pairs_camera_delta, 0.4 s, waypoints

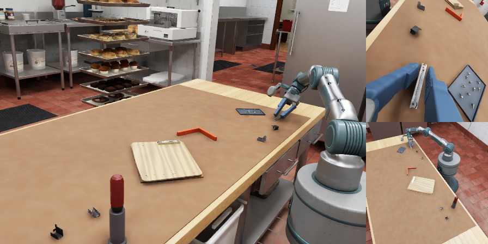R 516 -42 1809, -61 76 -20, -72 -44 54, 19. Base. Camera 609, 7 -93 -36

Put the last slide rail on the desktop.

position x=-1 y=+14 z=+6 rotation rx=+0.1 ry=+0.1 rz=-0.1 | base forward=+0 left=+0 turn_left=+0.0
